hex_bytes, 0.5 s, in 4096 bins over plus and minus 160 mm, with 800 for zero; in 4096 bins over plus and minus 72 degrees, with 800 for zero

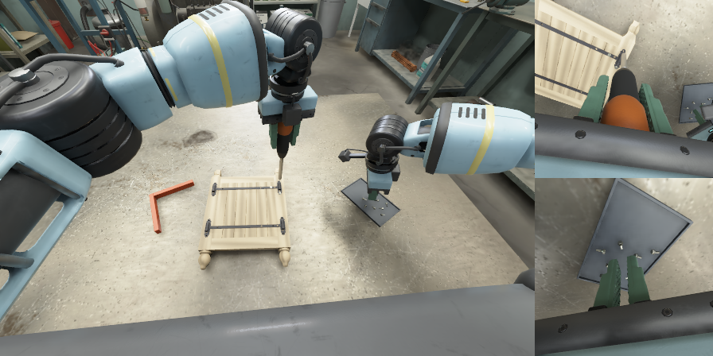R 309 471 310, 24 97 -7, 28 0 96, 10. L 39 311 358, 0 100 0, 97 0 24, 37. Base. Head -5 52. Camera 1272, 0 79 62, 100 0 0

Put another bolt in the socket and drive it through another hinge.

87D7F28C380E80082CEF482B7F088F800800800FFF800800800800800
